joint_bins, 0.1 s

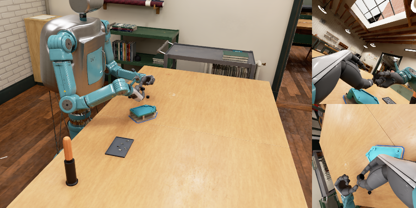R joints 18 15 -9 113 65 -82 98, 450 -56 153, -5 100 0, 46 2 -89, 7, tips 15 32 124, 16 63 125, 7 45 63. L joints 7 15 -18 99 120 -37 -34, 447 24 151, 1 -100 -6, -91 2 -42, 24, tips 15 -19 124, 15 -74 125, 7 -44 74. Torso joints 278. Base. Camera 869 -1420 783, -21 87 -45, 97 26 4

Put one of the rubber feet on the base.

132 130 127 122 134 127 113 0 128 128 128 128 128 128 128 128 128 125 140 129 137 122 132 136 65 128 128 128 128 128 128 128 128 128 128 128 128 128
